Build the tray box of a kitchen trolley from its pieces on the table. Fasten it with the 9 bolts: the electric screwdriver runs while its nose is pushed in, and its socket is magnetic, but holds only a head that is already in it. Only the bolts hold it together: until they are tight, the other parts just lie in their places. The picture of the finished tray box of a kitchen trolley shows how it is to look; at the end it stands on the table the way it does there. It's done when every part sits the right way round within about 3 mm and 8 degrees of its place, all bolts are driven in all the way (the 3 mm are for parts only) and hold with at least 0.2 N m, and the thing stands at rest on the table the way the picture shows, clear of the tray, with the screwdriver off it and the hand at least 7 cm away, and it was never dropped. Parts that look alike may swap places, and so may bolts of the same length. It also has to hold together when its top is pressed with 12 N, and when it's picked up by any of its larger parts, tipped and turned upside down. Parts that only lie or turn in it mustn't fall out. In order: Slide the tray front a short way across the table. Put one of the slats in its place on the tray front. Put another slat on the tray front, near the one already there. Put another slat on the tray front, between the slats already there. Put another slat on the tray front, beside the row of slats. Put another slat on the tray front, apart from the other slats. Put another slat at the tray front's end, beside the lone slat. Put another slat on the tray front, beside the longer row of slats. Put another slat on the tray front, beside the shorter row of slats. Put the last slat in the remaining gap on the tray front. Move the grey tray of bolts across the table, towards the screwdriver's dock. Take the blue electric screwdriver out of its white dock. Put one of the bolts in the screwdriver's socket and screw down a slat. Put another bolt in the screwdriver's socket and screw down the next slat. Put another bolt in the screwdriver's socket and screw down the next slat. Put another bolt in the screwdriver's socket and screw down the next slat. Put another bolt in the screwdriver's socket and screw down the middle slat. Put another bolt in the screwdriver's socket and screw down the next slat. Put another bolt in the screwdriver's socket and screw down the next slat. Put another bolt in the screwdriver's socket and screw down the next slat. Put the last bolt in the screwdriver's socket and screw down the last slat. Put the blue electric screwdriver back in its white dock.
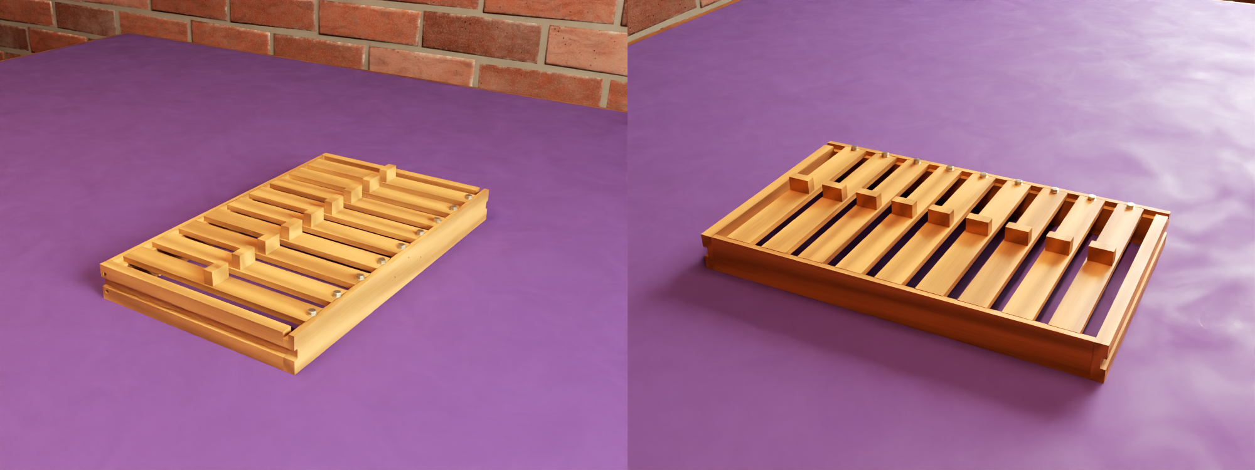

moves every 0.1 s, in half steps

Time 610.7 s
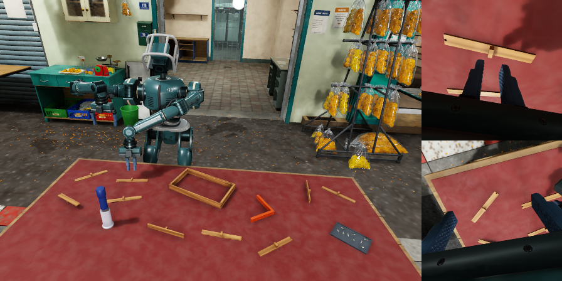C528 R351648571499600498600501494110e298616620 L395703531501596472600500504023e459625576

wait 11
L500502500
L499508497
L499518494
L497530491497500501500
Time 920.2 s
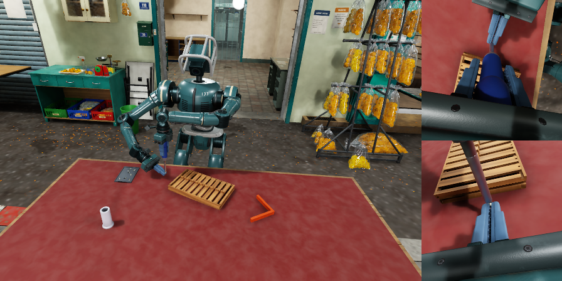C528 R437708539582544462458499409002e364669623 L443677535502600498540501592036e516629549

L493500500
L498500499
L507500497
L504502501
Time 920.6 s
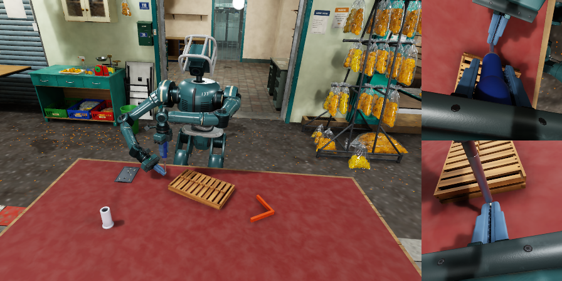C528 R437708539582544462458499409002e364669623 L443676534502600498540501592036e515629549

L498502506
L497500501
L499500494
L503500499
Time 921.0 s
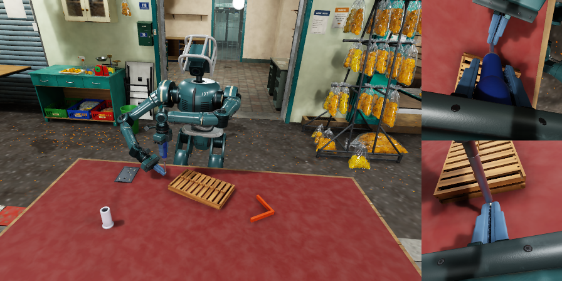C528 R437708539581544462458499409002e363669623 L443677534502600499540500592036e515629549

L504500505
L499500504
L498500499
hold
